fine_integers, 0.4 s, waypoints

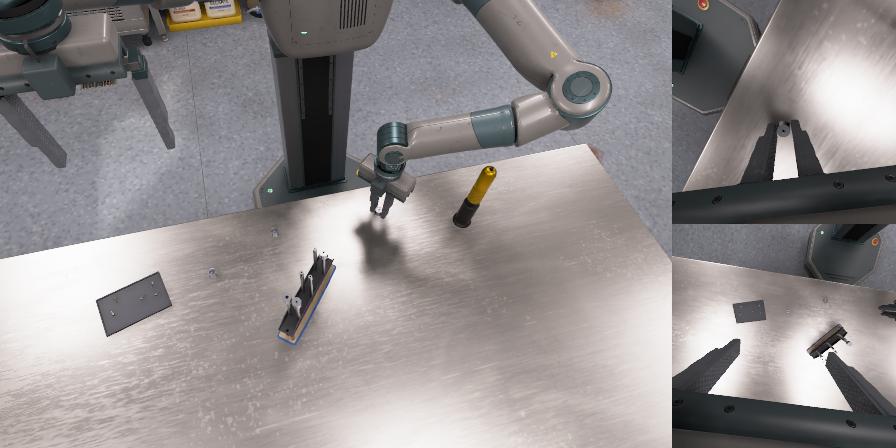R 505 -400 499, 0 0 -100, 0 100 0, 128. L 408 60 18, 0 0 -100, 77 64 0, 22. Camera 922 -217 922, -48 15 -87, 25 97 3
50468,-39998,49853,6,-31397,-38,12800,40824,5977,1845,-13346,-28431,-33,2217

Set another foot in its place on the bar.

50460,-39979,49860,6,-31396,-37,12800,40955,5857,2546,-13086,-28519,-49,0
